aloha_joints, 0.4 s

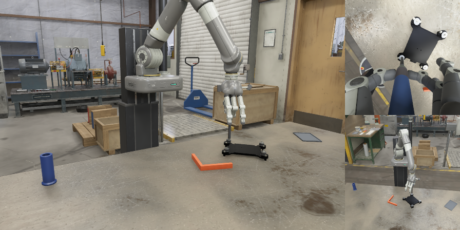R joints -25 30 2 118 -11 35 48, 482 217 153, 2 1 -100, 88 -47 1, 22, tips 0 -26 157, 30 94 176, 0 20 160, -30 94 176. Torso joints 804. Base. Camera 1335 -644 426, -83 52 -22, 53 85 0
[-0.444, 0.525, 0.036, 2.068, -0.193, 0.608, 0.840, 0.15, 0.000, -0.026, 0.157, 0.030, 0.094, 0.176, 0.000, 0.020, 0.160, -0.030, 0.094, 0.176, 0.804, 0.000, 0.000, 0.000]

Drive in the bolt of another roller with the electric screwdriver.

[-0.442, 0.525, 0.037, 2.064, -0.196, 0.626, 0.833, 0.05, 0.000, -0.011, 0.150, 0.030, 0.094, 0.176, 0.000, -0.005, 0.145, -0.030, 0.094, 0.176, 0.804, 0.000, 0.000, 0.000]
